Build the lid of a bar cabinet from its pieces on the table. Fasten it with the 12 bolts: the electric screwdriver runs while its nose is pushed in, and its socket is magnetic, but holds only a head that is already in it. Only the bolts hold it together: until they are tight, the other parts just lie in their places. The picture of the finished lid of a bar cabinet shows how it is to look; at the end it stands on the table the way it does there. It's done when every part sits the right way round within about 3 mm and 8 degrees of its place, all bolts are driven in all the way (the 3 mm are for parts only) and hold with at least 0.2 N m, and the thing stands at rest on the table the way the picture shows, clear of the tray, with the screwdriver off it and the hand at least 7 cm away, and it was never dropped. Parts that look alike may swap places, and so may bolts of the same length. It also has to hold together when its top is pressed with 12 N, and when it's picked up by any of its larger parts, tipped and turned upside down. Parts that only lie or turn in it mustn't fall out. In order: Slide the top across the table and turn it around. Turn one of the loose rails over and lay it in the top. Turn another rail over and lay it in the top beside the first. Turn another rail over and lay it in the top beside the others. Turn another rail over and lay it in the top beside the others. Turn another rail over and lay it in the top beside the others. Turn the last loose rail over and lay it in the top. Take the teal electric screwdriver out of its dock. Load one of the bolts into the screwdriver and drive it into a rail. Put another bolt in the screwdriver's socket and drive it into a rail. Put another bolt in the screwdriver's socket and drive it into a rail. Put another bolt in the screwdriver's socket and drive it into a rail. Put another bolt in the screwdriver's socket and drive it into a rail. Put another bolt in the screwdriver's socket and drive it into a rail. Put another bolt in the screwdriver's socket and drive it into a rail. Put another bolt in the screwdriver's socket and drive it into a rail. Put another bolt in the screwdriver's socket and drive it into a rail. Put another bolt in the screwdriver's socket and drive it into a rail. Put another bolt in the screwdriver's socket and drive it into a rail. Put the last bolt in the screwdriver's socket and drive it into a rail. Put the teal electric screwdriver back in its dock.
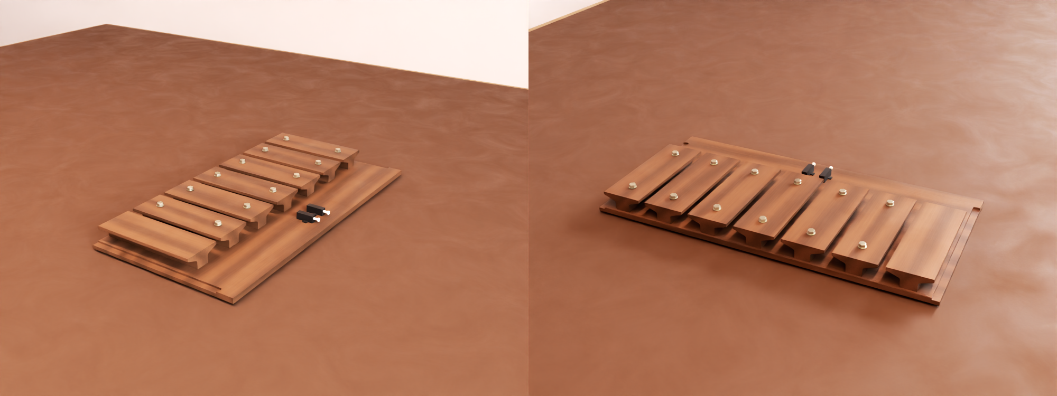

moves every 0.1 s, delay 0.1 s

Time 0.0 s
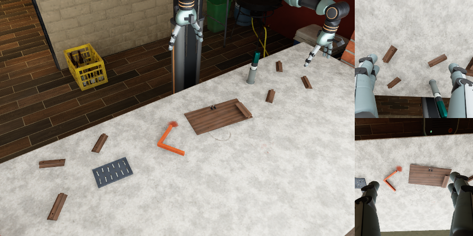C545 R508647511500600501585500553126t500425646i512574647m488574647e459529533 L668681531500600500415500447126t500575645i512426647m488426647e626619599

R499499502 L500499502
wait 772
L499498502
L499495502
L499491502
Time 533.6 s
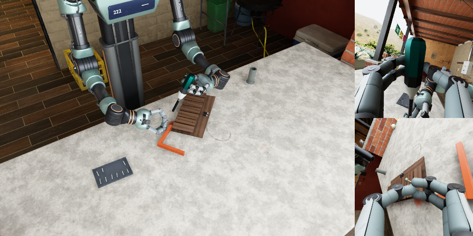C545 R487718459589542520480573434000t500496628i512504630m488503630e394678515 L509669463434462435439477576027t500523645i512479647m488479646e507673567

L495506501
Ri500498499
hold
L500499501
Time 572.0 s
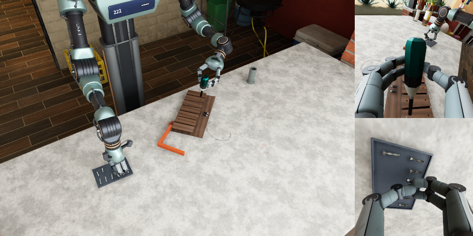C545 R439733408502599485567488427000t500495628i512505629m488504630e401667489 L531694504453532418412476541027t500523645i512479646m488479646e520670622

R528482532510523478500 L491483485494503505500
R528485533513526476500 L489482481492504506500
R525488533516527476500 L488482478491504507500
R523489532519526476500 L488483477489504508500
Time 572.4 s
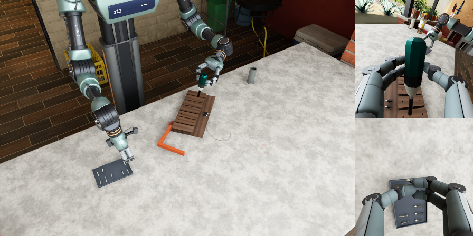C545 R452727422529595494534484408000t500495628i512505629m488504630e395671496 L528687497448520417416474547027t500523645i512479646m488479646e517674613

R523489531521525477500 L488483476488505508500
R524489530523524477500 L488482475488506509500
R524490532526523478500 L488481474488506509500
R524490532527522479500 L488482475488505509500
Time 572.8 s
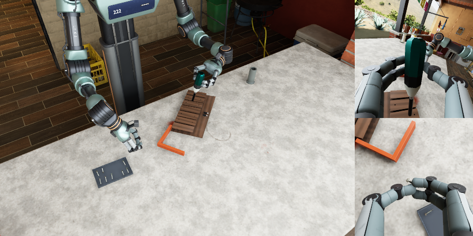C545 R462722435558581506498508400000t500495628i512505629m488504630e388674501 L523680487440499420423473558027t500523645i512479646m488479646e513677598

R526490534529520480500 L488482476488505509500
R528490535530517481500 L488482476488506509500
R530490535529514484500 L488483476489505508500
R531491533527511486500 L487483475490505508500
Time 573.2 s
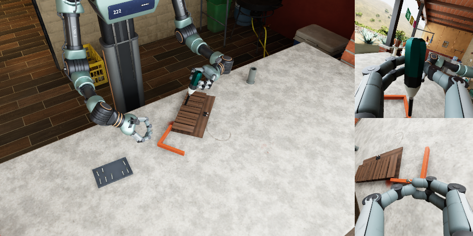C545 R474718449580558516480550416000t500495628i512505629m488504630e387676509 L518673477436478427431474568027t500523645i512479646m488479646e510676583

R530495528520507490500 L486485476491504507500
R525499521513504493500 L486489477492503506500
R517501513 L486496481495502504500
R510502507 L487501486497502502500
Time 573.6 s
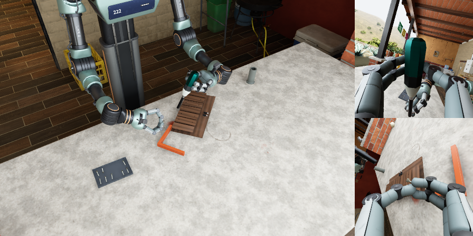C545 R486716459588542520481573434000t500495628i512505629m488504630e393678514 L512668466435463434437477574027t500523645i512479646m488479646e508673570

R504501503 L489506493
R501500502500500500500 L493508498
L495507501
L497503501
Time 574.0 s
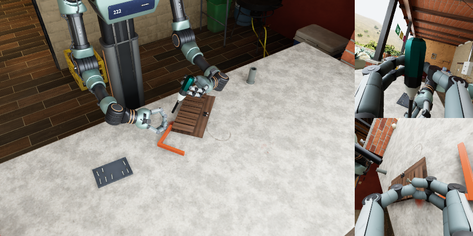C545 R488717460589542521481573434000t500495628i512505629m488504630e395678515 L509671463434461435439477576027t500523645i512479646m488479646e507673567

L498501501
hold
hold
hold
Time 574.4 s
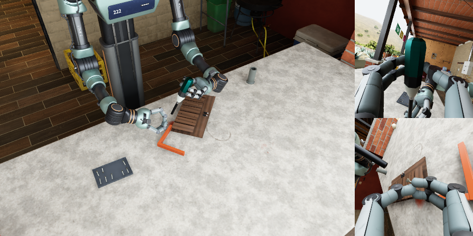C545 R488717460589542521481573434000t500495628i512505629m488504630e395678515 L508672463434462435439477576027t500523645i512479646m488479646e507673567

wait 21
L499498501499500500500
hold
hold
hold
hold
hold
hold
hold
Lm500521491
hold
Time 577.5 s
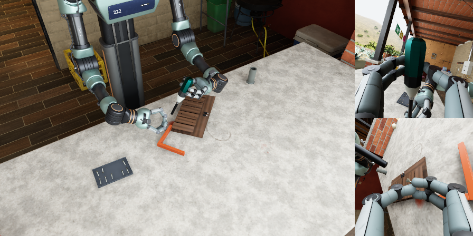C545 R488717460589542521481573434000t500495628i512505629m488504630e395678515 L508671463434461435438478576027t500523645i512479646m488479646e507672567

hold
Lm500521492
hold
R499498501498503500500 L499499501
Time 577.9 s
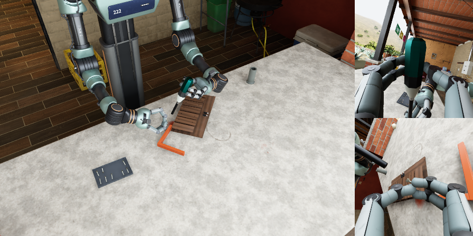C545 R488717460589542521481573434000t500495628i512505629m488504630e395678515 L508671463434461435438478576027t500523645i512479646m488479646e507672567

R499498502497508499500 L498501501
R500499504494514499500 L496504500
R501500504492519499500 L494507500
R501499504492517498500 L493509500
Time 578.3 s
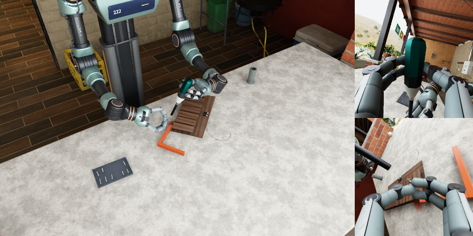C545 R488717460591542506472569433000t500495628i512504629m488504630e393679521 L507673463434461435439478576027t500523645i512479646m488479646e507672566

R500499503495512498500 L493509500
R500499501497507499500 L495507499
L497504499
L498501500
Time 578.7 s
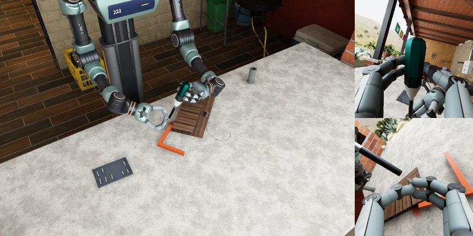C545 R488717460591540489463565434000t500495628i512504629m488504630e392680532 L505677462434461435438478576027t500523645i512479646m488479646e506672564

hold
hold
hold
hold
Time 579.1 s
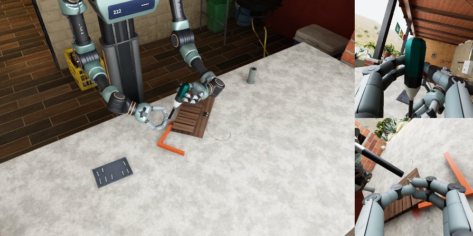C545 R488717460591540489463565434000t500495628i512504629m488504630e392680532 L505678462434461435438478576027t500523645i512479646m488479646e506672564

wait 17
R500499501
R501498500
R503497500
R503496500
R502496500
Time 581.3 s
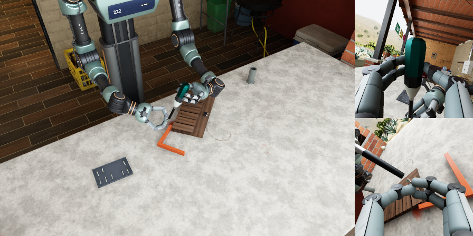C545 R489717460591540489463565434000t500495628i512504629m488504630e392680532 L505678462434461435438478576027t500523645i512479646m488479646e506672565

R501496500
R500496501
hold
R500498502
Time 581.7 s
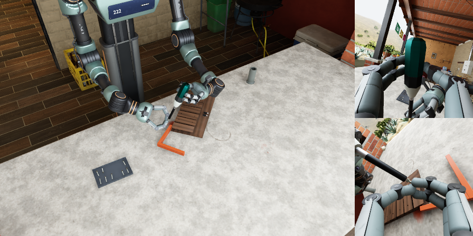C545 R489715460591540489463565434000t500495628i512504629m488504630e393680532 L505678462434461435438478576027t500523645i512479646m488479646e506672565

hold
R501498501
R500498501
R500497501
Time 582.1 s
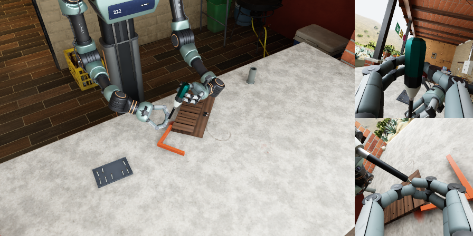C545 R490715460591540489463565434000t500495628i512504629m488504630e393680532 L505678462434461435438478576027t500523645i512479646m488479646e506672565

R499497501
R500497501
hold
R500498501
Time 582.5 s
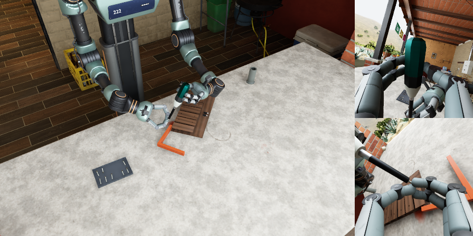C545 R490714460591540489463565434000t500495628i512505629m488504630e393680532 L505678462434461435439478576027t500523645i512479646m488479646e506672565

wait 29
Lm500520493
hold
hold
hold
hold
hold
Rt500499500i500501500m500501500
Rt500496501i500504501m500504501
Rt500494501i500506501m500507501
Rt500494501
hold
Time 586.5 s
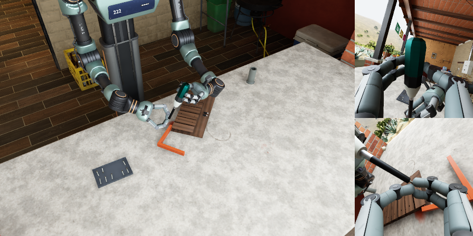C545 R490714460591540489463565434000t500492629i512507630m488507631e394680532 L505678462434461435439478576027t500523645i512479646m488479646e506672565

Rm500502500
Ri500501500
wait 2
R499499501
R496497502 L501494502
R490495502 L503490504
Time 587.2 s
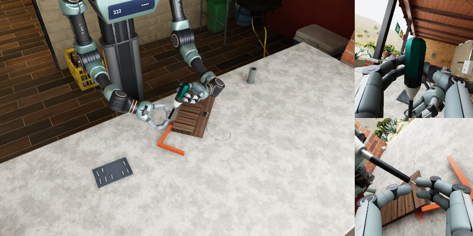C545 R489714460591540489463565434006t500488630i512511631m488511631e393680533 L505677462434461435439478576027t500523645i512479646m488479646e506672565

R481494497497499503500 L506488515500498499500
R474494490492497507500 L508490527501497498500
R469496479486493512500 L508496539502495496500m500521492
R467500470480490518500 L508502547502493494500
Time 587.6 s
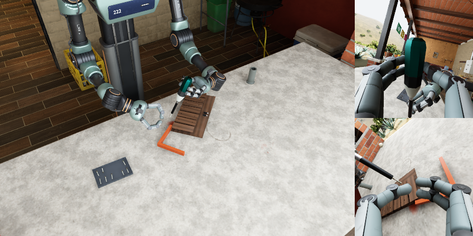C545 R480712455587548488461554425006t500488630i512511631m488511631e385679529 L508674472436465432435479573027t500523645i512479646m488479646e504676577

R467503465476486522500 L509507550502491493500
R468504464474483525500 L510508552502490492500
R469504464474480527500 L509509554502490490500
R471504467476478528500 L506509554503490490500
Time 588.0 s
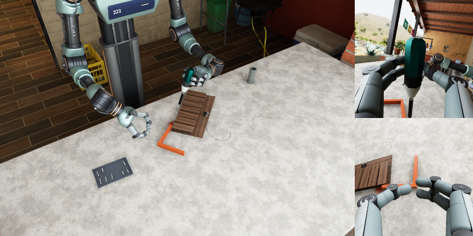C545 R466715440570570486470511405006t500488630i512511631m488511631e381677515 L513678493442475422423485562027t500523645i512479646m488479646e503678603

R472505468478476528500 L506509554503490490500
R472506469481475528500 L505507553503491490500
R471507468484473528500 L506508553503492490500
R471506468486472528500 L506509550502494492500
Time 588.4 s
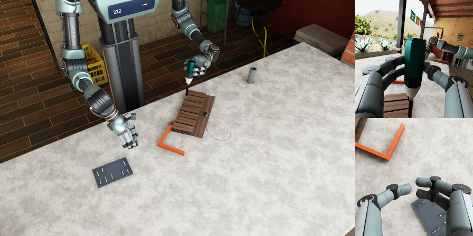C545 R453718427543589484508479403006t500488630i512511631m488511631e386674503 L516682515450488414414494550027t500523645i512479646m488479646e507669632

R470506465489470528500 L506514543502495494500
R469506464491469528500 L504517533501496496500
R470507464494471526500 L502515518
R470510465497474524500 L500512508
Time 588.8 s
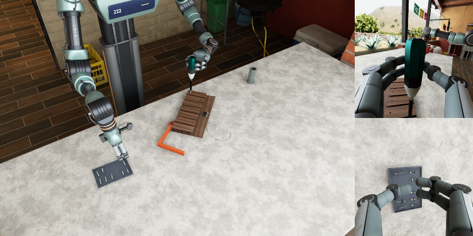C545 R440721412513598484556479420006t500488630i512511631m488511631e394669491 L518689529455493411411499545027t500523645i512479646m488479646e511660645

R475515470499480518500 L499506501
R482518479499487512500
R490516490499494506500
R496511498
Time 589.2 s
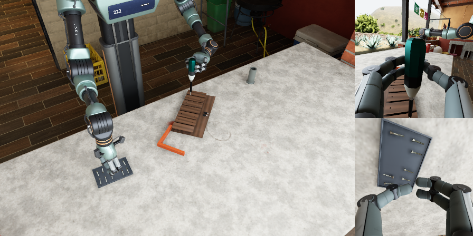C545 R432728402498599485574492434006t500488630i512511631m488511631e400663483 L518691528455493411411499545027t500523645i512479646m488479646e510661644

R499506501
hold
hold
hold
hold
